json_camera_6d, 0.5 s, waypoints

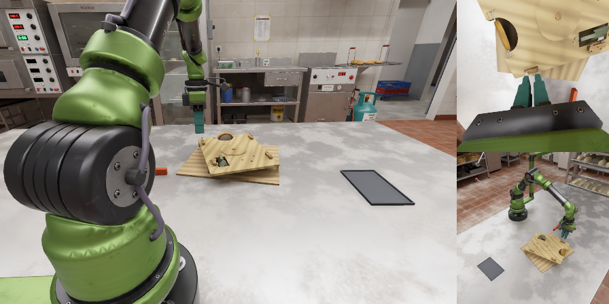R -95 -76 694, 1 92 38, 14 38 -92, 11. Camera 314, -1 -90 -43
{"arm": {"position": [-0.095, -0.076, 0.694], "rotation": [0.990, -0.063, 0.125, 0.140, 0.378, -0.915], "gripper": 0.011}}

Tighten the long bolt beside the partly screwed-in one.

{"arm": {"position": [-0.096, -0.066, 0.709], "rotation": [0.775, -0.278, 0.567, 0.631, 0.320, -0.707], "gripper": 0.011}}
